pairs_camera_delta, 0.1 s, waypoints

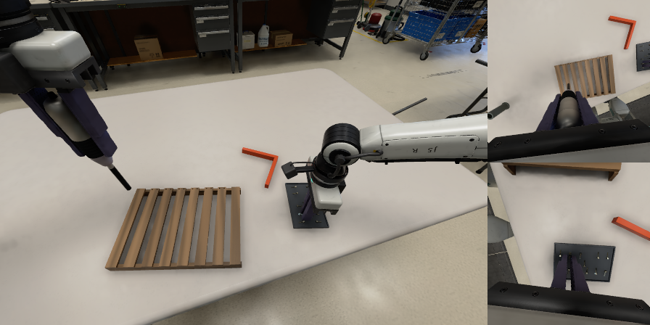R 174 141 547, 0 67 74, 7 -74 67, 9. L -254 -26 337, 0 67 74, 100 2 -1, 36. Base. Head 1 48. Camera 516, 0 -67 -74

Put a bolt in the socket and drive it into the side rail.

R: position x=+1 y=+1 z=+1 rotation rx=+0.0 ry=-0.3 rz=-0.3 grip=-9 | L: position x=+0 y=-1 z=-1 rotation rx=-0.1 ry=+0.3 rz=+0.0 grip=-10 | base forward=+0 left=+0 turn_left=+0.0 | head pan=+0.3 tilt=+0.0
